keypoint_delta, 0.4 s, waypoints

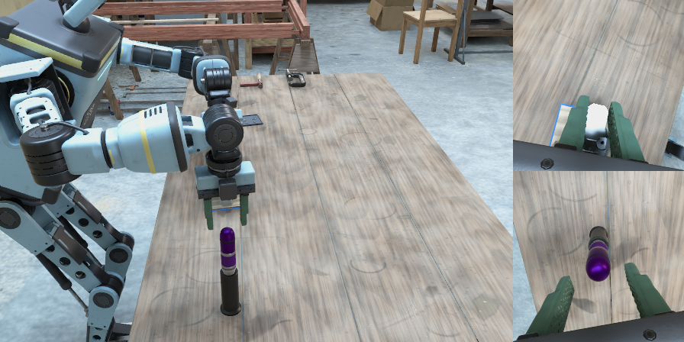R -67 590 847, 0 100 1, 98 0 21, 58. L -94 647 1249, 10 87 -48, -97 -2 -22, 22. Base. Camera 831, -1 49 87, 100 1 0

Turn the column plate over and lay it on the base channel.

R500500500 L500501500487501497516501504 B500500500
